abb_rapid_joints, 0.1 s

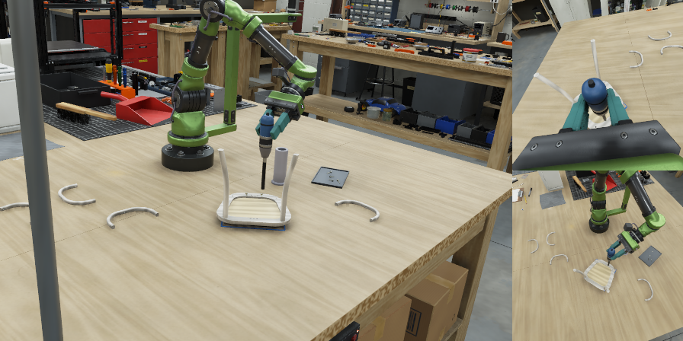R joints 13 19 39 113 -96 104 -79, 374 -49 210, 13 -81 -57, -99 -15 0, 35. Camera 1208 -1032 596, -62 70 -36, 73 68 6
MoveAbsJ [13.4,19.3,39.3,113.3,-96.2,103.5,-78.5], vmax, fine, tool0;
g_MoveTo 35.0;

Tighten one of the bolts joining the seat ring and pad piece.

MoveAbsJ [11.8,21.3,37.2,109.8,-96.5,108.5,-79.7], vmax, fine, tool0;
g_MoveTo 25.2;
